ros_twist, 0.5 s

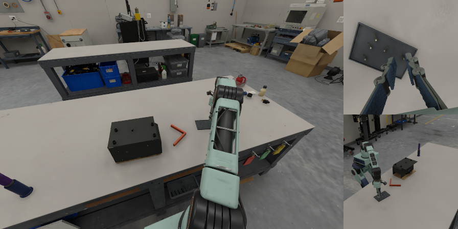R 578 -405 58, 0 0 -100, 43 -90 0, 22. Base. Camera 0 108 691, 72 -25 -65, -32 -95 0

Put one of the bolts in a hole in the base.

twist: {linear: {x: -0.005, y: -0.009, z: -0.031}, angular: {x: 0.00, y: 0.00, z: 0.07}}
gripper: {position: 0.022}
cmd_vel: {linear: {x: 0.000, y: 0.000}, angular: {z: 0.000}}
